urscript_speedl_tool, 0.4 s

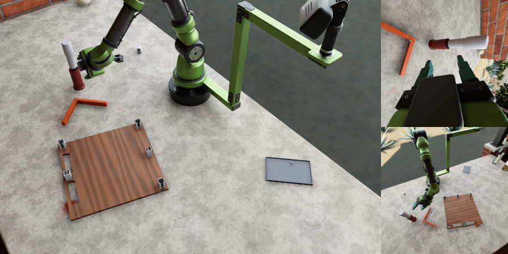R -390 818 1048, -50 65 57, -32 -75 57, 62. Camera 970, 0 74 68, 100 0 0

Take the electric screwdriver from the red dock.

speedl(in_tool([-0.007, 0.043, -0.002, 0.25, 0.02, 0.98]), a=5)
rq_move(88)
